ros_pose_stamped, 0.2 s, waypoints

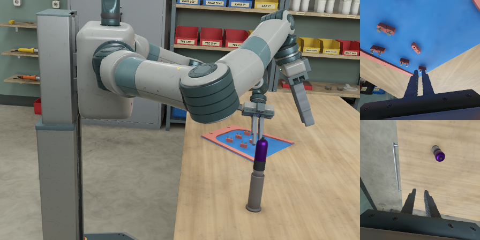R 586 -419 312, 40 -14 -90, 19 98 -6, 27. L 641 73 40, -13 -62 -77, 99 -10 -9, 12. Base. Camera 103 -1354 632, 14 93 -33, 99 -13 6
right_pose: {position: {x: 0.5855, y: -0.4190, z: 0.3116}, orientation: {x: 0.085, y: 0.972, z: -0.051, w: 0.212}}
right_gripper: {position: 0.0273}
left_pose: {position: {x: 0.6411, y: 0.0734, z: 0.0395}, orientation: {x: 0.688, y: 0.643, z: -0.276, w: 0.192}}
left_gripper: {position: 0.0120}
base: {forward: 0.0000, left: 0.0000, turn_left: 0.000}

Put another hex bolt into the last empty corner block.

right_pose: {position: {x: 0.5854, y: -0.4192, z: 0.3116}, orientation: {x: 0.085, y: 0.972, z: -0.052, w: 0.212}}
right_gripper: {position: 0.0283}
left_pose: {position: {x: 0.6430, y: 0.0837, z: 0.0713}, orientation: {x: 0.688, y: 0.643, z: -0.276, w: 0.193}}
base: {forward: 0.0003, left: -0.0002, turn_left: 0.001}
